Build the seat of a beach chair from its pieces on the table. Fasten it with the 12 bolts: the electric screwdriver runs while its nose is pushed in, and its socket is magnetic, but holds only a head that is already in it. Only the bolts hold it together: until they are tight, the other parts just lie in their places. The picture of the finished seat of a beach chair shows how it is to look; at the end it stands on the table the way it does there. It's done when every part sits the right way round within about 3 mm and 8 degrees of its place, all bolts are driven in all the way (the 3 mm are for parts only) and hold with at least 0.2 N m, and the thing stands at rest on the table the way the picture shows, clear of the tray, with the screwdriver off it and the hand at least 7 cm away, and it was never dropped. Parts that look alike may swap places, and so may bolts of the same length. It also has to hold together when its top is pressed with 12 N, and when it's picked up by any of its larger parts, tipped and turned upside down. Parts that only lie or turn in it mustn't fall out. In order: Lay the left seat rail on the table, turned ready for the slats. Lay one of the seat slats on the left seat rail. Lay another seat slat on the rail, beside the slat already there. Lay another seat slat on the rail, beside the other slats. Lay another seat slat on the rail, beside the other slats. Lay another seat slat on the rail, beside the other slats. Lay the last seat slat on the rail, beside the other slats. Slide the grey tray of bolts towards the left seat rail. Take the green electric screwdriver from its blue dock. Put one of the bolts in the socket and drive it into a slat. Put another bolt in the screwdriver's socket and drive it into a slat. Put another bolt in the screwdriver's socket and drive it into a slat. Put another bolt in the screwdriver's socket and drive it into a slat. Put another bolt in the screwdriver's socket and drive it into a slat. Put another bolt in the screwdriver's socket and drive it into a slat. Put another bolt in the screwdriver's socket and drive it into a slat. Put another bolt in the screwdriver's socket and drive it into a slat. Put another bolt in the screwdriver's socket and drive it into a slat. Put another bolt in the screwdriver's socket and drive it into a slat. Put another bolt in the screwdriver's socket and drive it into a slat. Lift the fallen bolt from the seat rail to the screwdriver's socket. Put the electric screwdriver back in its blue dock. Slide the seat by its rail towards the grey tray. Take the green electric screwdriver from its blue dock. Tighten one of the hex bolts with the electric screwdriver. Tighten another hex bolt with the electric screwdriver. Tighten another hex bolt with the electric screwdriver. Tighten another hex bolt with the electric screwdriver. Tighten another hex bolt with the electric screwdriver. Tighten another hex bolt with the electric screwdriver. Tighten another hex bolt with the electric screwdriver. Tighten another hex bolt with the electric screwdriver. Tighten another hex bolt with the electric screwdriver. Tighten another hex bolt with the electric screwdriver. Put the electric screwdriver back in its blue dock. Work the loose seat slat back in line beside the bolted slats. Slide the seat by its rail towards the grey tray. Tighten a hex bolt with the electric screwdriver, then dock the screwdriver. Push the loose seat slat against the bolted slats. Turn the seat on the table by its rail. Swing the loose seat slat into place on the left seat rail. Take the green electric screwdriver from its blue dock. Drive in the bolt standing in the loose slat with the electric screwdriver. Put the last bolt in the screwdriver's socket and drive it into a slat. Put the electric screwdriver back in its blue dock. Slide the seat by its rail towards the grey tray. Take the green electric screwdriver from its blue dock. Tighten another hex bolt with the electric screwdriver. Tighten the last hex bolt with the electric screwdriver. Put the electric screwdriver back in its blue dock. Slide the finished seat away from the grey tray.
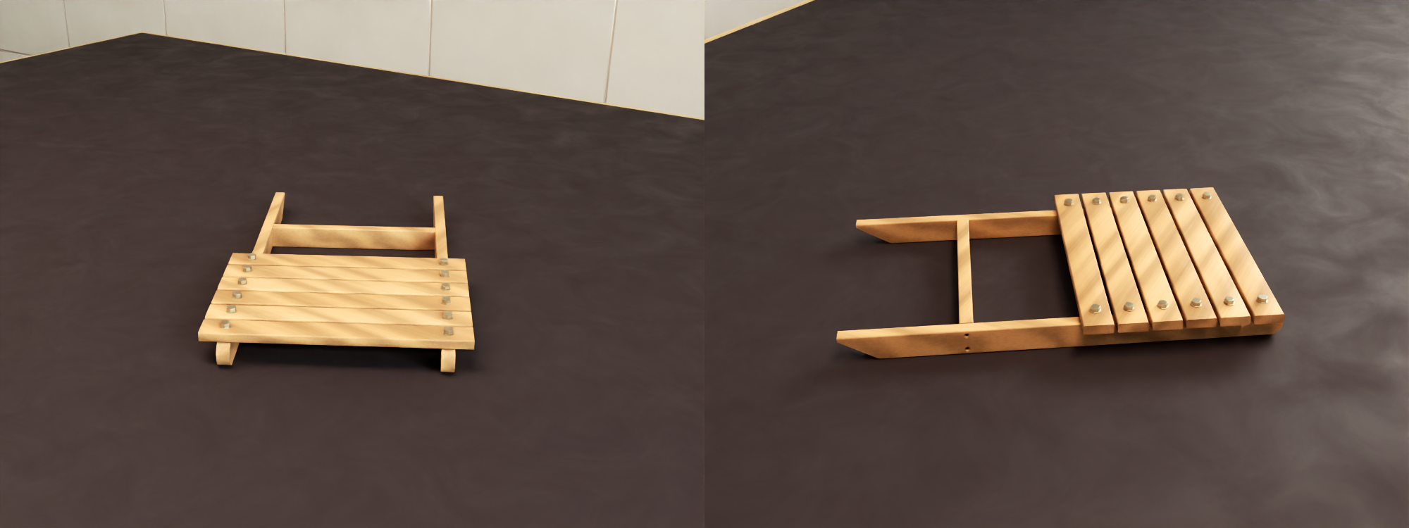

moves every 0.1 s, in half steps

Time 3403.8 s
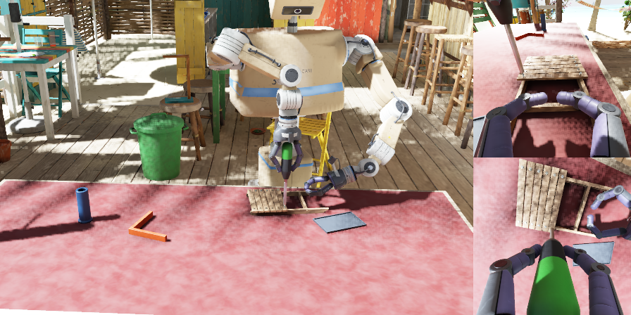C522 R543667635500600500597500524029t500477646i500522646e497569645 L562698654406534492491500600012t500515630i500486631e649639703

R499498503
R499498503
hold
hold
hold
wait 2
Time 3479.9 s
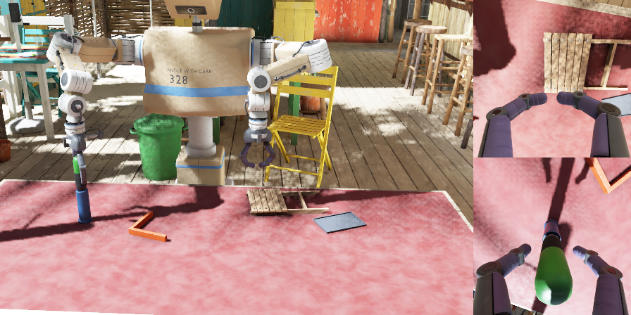C522 R376669623501600498545498411064t500459646i500540647e359577671 L519673646499600500599501513012t500515630i500486631e565579660

R504414502
R502414503
R499422503
R499430503
R500444504
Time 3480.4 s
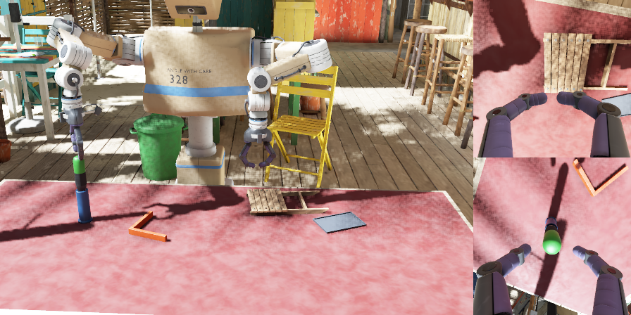C522 R377647623501600498545498411064t500459646i500540647e360566674 L519673646499600500599501513012t500515630i500486631e565579660

R500456504e518472499
R499472503
hold
hold
R500498504
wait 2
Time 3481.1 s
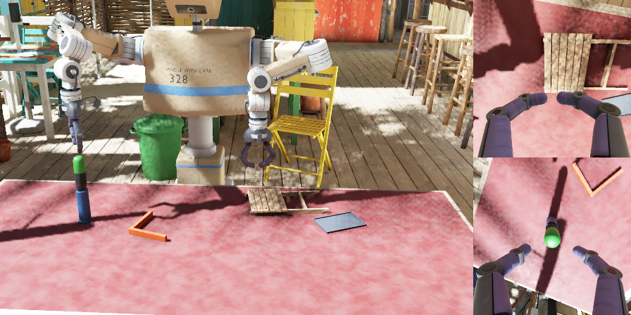C522 R376643623501600498545498411064t500459646i500540647e361561675 L519673646499600500599501513012t500515630i500486631e565579660

hold
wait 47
L506498503t500507500i500493500
L526502508
L544508512500502500500
L551510512500510500500t500509500i500490500
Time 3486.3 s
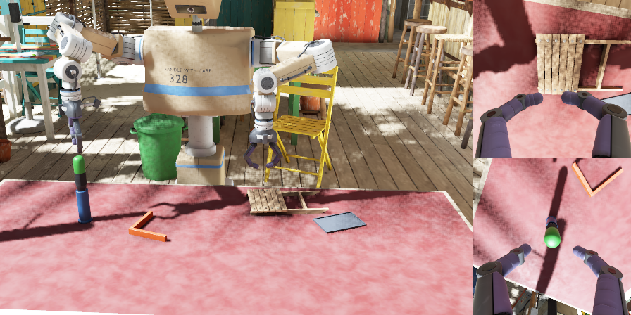C522 R376643623501600498545498411064t500459646i500540647e361561675 L525674647499600500599501512025t500521630i500479631e570580662

L549508513500522500500t500505501i500495500
L549508513500542500500t500512503i500486504
L550510510500558500500t500503500i500496499
L548512511500568500500t500508504i500486511e532500523
L545512511499574498500t500507506
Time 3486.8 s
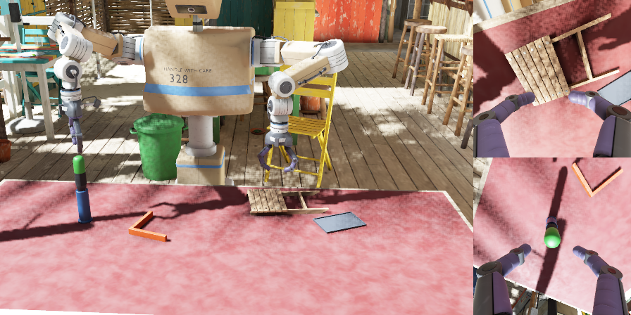C522 R376643623501600498545498411064t500459646i500540647e361561675 L538677650499600501594501466052t500533633i500465637e580581669

L545514511497578499500t500519514i500482513
L545518511500576500500t500508508i500496504
L545522511500572500500t500510507i500488504
L544526509499566498500t500508502
L534528506499550498500e518526515
